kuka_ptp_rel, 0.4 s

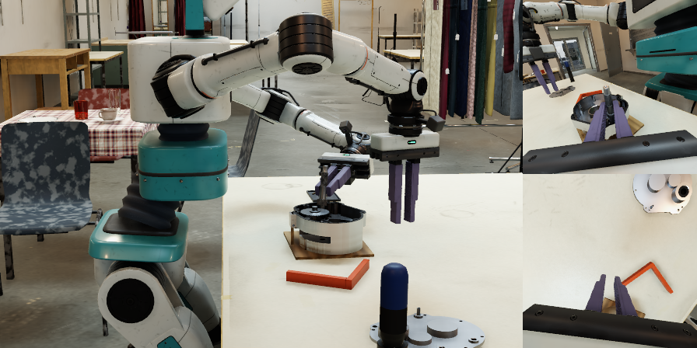R joints 116 43 -125 98 -74 72 117, 481 -253 118, 0 -1 -100, -94 -33 1, 20. L joints 61 41 -84 84 -29 72 -104, 362 24 109, -48 -85 -22, -87 49 -3, 16. Torso joints 309. Base. Camera 140 -1693 519, 4 98 -21, 100 -4 -1

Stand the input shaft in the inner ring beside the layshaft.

L: PTP_REL {A1 -0.34, A2 -0.30, A3 -0.03, A4 -0.45, A5 -0.14, A6 0.02, A7 -0.36}
L: GRIP(8.8)
